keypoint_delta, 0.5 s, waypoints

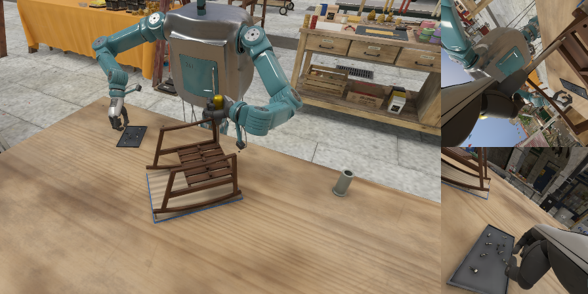R -419 647 879, 16 98 -9, -25 -5 -97, 0, tips 18 35 106, 19 58 108, 6 43 75. L -63 416 691, -98 9 18, -18 -5 -98, 0, tips 36 -63 103, 20 -35 71, 6 -35 70. Base. Camera 678, 1 65 76, 100 -1 0

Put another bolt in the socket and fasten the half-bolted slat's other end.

R500500500499500496501500505t500500500i500499500m500500500 L500503500500501500500501500t499498499i502490485m500488487
